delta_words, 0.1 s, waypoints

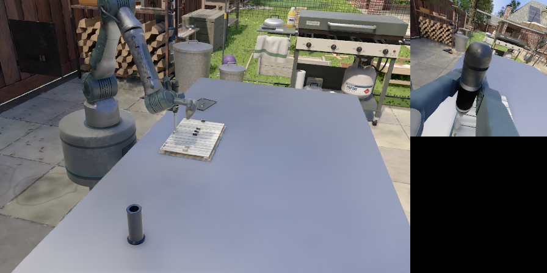R -83 494 1329, 25 26 93, 97 1 -26, 26. Base. Camera 668, 2 45 89, 100 -4 0

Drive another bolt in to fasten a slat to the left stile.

R down 6 tipaway 0 close 26 B500501500
